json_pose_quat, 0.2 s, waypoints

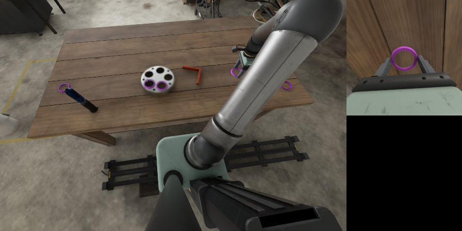R 487 -337 74, 0 -1 -100, 98 -17 0, 74. Base. Camera -9 142 632, 40 -5 -91, -13 -99 0
{"arm": {"position": [0.487, -0.337, 0.074], "rotation": [0.004, 0.766, 0.643, -0.001], "gripper": 0.074}, "base": [0.000, 0.000, 0.000]}

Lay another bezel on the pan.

{"arm": {"position": [0.491, -0.287, 0.075], "rotation": [0.000, 0.816, 0.577, -0.001], "gripper": 0.071}}
